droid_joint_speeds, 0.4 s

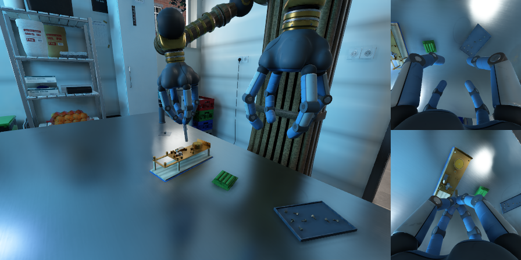R joints 24 60 -87 92 67 -94 -15, 625 21 189, -11 4 -99, 14 99 3, 4, tips 0 -10 178, 13 0 178, 0 14 179, -11 1 178. L joints 69 77 -104 118 73 -83 17, 561 325 238, -1 -2 -100, -82 57 -1, 80, tips 0 50 179, 50 0 179, 0 -50 179, -50 0 179. Torso joints 471. Base. Camera 945 519 345, -57 -76 -32, -80 60 1

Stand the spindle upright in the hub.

[-0.23, 0.07, 0.02, -0.24, -0.02, -0.20, 0.62, 1.00, 0.002, 0.000, 0.000, 0.000, 0.000, 0.000, 0.000, 0.000, 0.000, 0.000, 0.000, 0.000, -0.01, 0.03, -0.01, 0.01, -0.01, 0.00, -0.04, 0.59, 0.000, 0.000, 0.000, 0.000, 0.000, 0.000, 0.000, 0.000, 0.000, 0.000, 0.000, 0.000, -0.003, 0.000, 0.000, 0.000]
